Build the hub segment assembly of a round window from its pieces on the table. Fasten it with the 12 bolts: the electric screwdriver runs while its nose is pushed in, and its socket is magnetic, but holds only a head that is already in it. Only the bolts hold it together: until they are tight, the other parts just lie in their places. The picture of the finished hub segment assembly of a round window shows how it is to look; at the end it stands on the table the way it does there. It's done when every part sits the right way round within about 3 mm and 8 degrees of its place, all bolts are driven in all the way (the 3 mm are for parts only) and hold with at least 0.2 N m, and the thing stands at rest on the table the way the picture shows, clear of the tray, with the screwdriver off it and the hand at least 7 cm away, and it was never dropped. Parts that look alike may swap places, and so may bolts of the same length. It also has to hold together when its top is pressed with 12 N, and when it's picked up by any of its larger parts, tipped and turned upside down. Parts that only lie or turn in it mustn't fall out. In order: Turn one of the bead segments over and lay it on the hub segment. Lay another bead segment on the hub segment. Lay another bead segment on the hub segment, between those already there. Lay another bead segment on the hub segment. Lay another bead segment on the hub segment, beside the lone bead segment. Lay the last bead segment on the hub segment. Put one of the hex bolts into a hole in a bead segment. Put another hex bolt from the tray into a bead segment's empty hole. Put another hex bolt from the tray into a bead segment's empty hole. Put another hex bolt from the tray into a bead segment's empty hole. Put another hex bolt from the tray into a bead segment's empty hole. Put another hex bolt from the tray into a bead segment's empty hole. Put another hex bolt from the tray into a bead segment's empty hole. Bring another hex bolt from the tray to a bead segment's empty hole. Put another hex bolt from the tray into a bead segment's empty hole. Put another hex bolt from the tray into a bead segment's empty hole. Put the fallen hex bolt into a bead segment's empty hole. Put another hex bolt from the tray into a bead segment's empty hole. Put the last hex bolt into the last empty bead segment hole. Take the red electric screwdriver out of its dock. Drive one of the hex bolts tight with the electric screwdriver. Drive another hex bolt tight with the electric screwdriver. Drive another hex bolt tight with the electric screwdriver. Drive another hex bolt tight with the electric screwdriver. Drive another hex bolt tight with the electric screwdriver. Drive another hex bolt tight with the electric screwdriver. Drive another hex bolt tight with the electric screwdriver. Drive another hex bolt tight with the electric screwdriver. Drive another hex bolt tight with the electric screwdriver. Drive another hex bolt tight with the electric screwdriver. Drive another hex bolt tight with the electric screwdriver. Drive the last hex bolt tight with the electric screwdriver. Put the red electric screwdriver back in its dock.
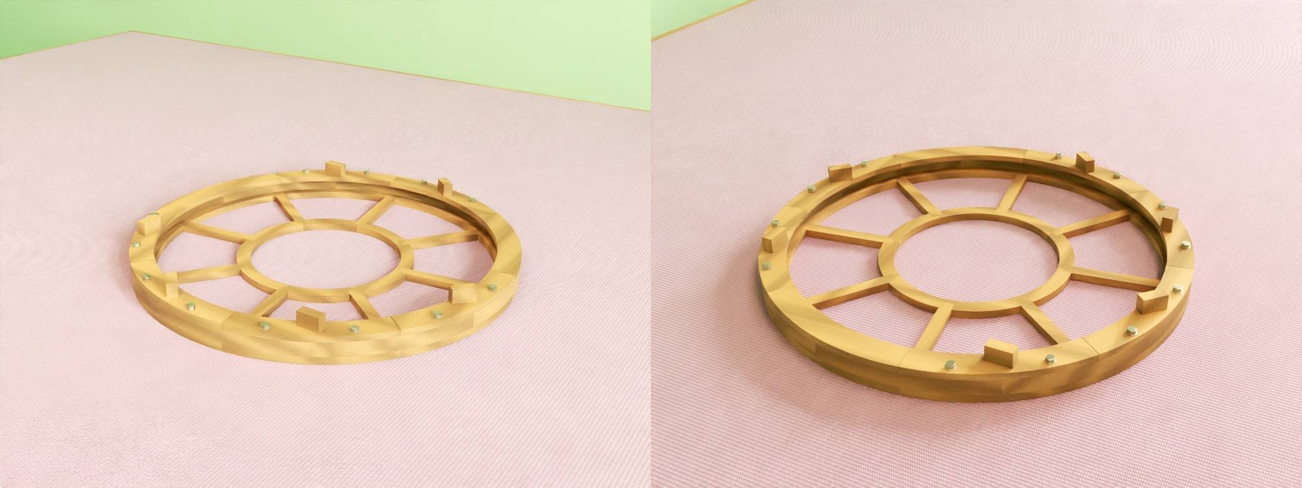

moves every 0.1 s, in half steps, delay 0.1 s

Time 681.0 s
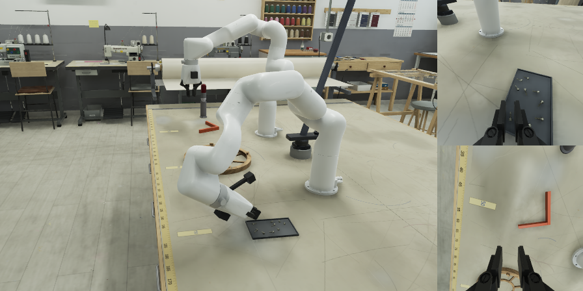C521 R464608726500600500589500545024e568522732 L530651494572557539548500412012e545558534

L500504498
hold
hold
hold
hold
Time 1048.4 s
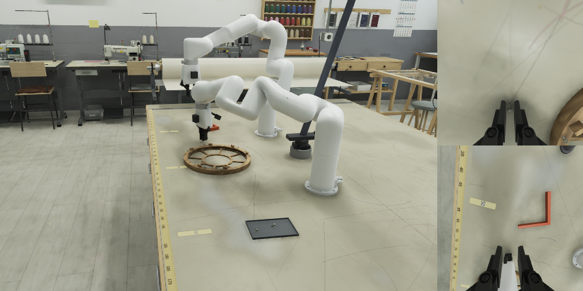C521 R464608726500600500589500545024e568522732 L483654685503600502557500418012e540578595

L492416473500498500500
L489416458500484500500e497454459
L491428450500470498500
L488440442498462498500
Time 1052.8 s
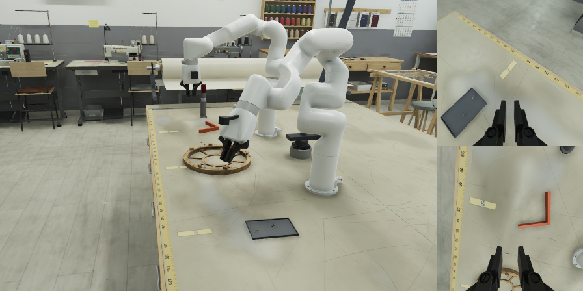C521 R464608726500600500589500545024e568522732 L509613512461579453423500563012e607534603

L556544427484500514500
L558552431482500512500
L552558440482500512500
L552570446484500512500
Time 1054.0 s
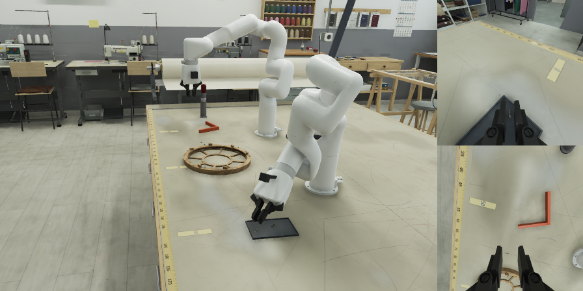C521 R464608726500600500589500545024e568522732 L532650485448558437422500563012e580544513

L500508500
L498502500
hold
hold
hold
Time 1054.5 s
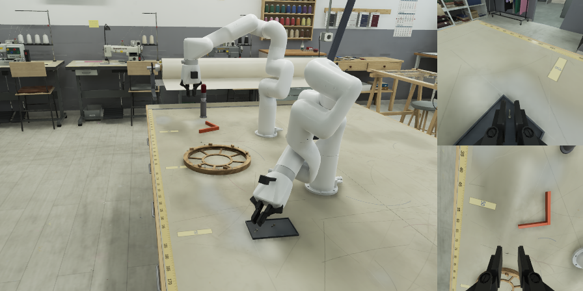C521 R464608726500600500589500545024e568522732 L532652485448558437422500563012e578547511

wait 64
R500502498
R501504492502502500500
R502510484506508503500
R503516478511516506500
R504526472517526506500
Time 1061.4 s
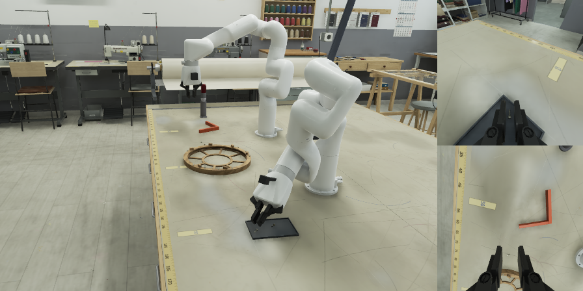C521 R465610724499600502591500541024e569522732 L532652485448558437422500563012e578547511

R507538463523532507500
R510548453527538508488
R513550449531540506500
R515548450532540504500
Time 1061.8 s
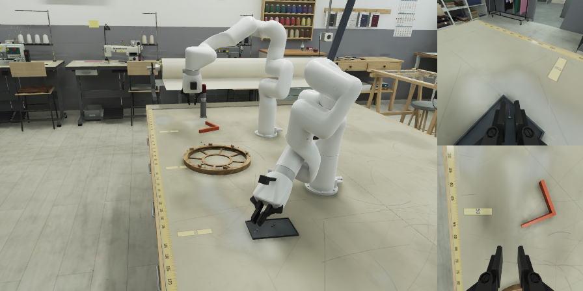C521 R466618716497598520599500517020e567521728 L532652485448558437422500563012e578547511

R519550448532540502500
R519550450530542500500
R519552452531540496500
R521552452531540494500
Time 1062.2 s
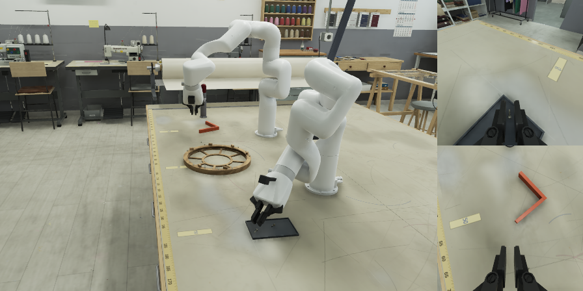C521 R470628705506591542599500486012e556523717 L532652485448558437422500563012e578547511

R523550453529540492500
R521548452528540490500
R523552453528542486500
R524550455528542486500
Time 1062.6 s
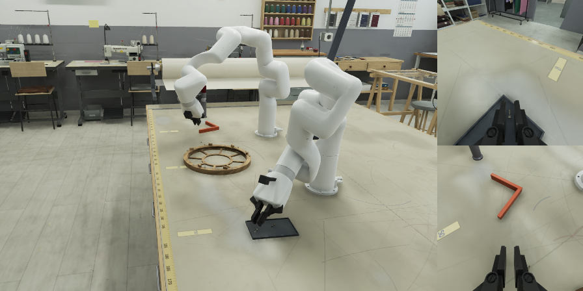C521 R475641694529577557589500454012e538534696 L532652485448558437422500563012e578547511

R522546457526540483500
R521542461522536483500
R518536470518532484500
R511526479512524487500
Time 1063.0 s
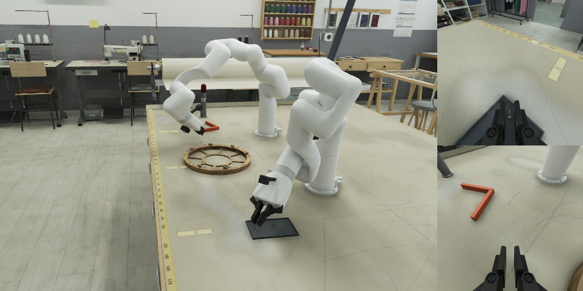C521 R480649686551563559575501434012e528546686 L532652485448558437422500563012e578547511

R506516487507516491500
R503510494
R500506498
hold
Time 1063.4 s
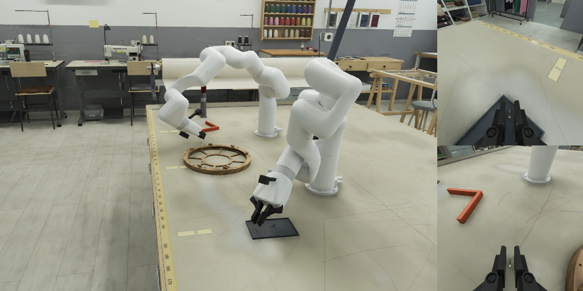C521 R481652683559558556569500427012e522555682 L532652485448558437422500563012e578547511

R500502500500502500500
hold
hold
hold
hold
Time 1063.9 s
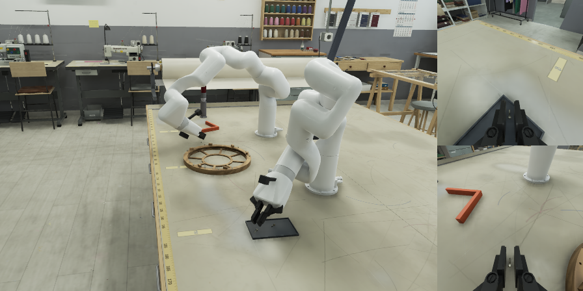C521 R481653683560558556568500427012e522555682 L532652485448558437422500563012e578547511

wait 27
R498504500
R498510500
R498512498
R498512498
R498510498
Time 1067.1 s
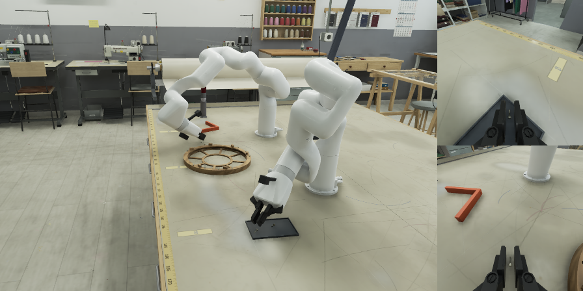C521 R481654683560558556568500427012e521556682 L532652485448558437422500563012e578547511

R500510500
R500510500
R500508500
R500506500
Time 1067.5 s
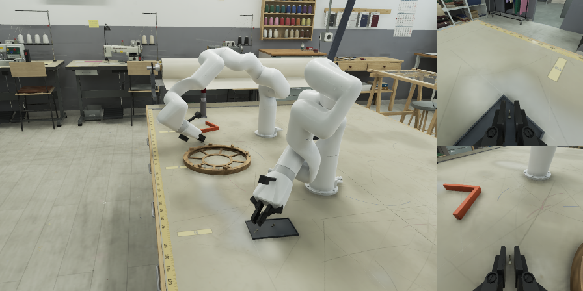C521 R480656683560558556568500427012e521557681 L532652485448558437422500563012e578547511

R498504500
R498506500
hold
R500504500
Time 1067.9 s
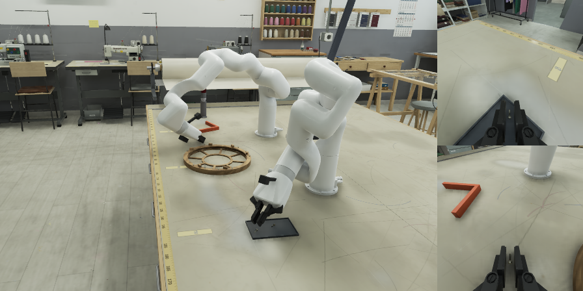C521 R480658683560558556568500427012e520558681 L532652485448558437422500563012e578547511

R500500500
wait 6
R500502500
R500502500500500500488
hold
hold
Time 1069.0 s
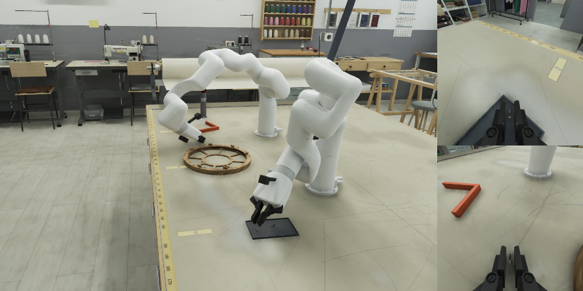C521 R480658683560558556568500427011e520558681 L532652485448558437422500563012e578547511

hold
hold
hold
hold
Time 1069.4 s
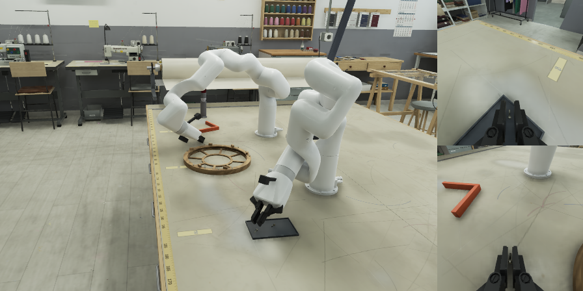C521 R480658683560558556568500427006e520558681 L532652485448558437422500563012e578547511

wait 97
R500496500
R500488500
R499474496497494504500
R495464489493488507500
R492460483484476514500
